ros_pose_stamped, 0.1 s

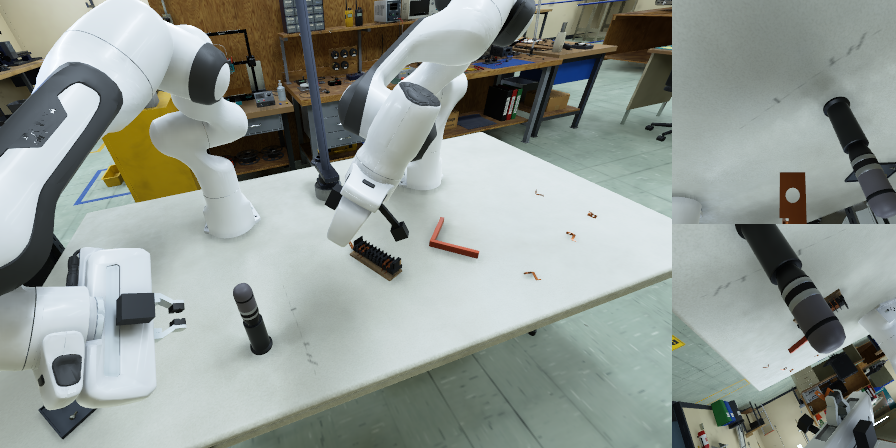R 635 -412 1000, -29 76 -58, -89 1 46, 14. L 530 -119 990, -12 -46 -88, 82 -55 17, 0. Camera 993 -254 1360, -78 21 -59, 31 95 -7
right_pose: {position: {x: 0.6346, y: -0.4118, z: 0.9998}, orientation: {x: -0.553, y: 0.697, z: 0.435, w: 0.136}}
right_gripper: {position: 0.0138}
left_pose: {position: {x: 0.5304, y: -0.1189, z: 0.9896}, orientation: {x: 0.865, y: 0.438, z: -0.164, w: 0.183}}
left_gripper: {position: 0.0000}

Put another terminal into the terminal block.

right_pose: {position: {x: 0.6194, y: -0.4574, z: 0.9889}, orientation: {x: -0.467, y: 0.787, z: 0.393, w: 0.092}}
left_pose: {position: {x: 0.5182, y: -0.1120, z: 0.9769}, orientation: {x: 0.851, y: 0.482, z: -0.154, w: 0.141}}
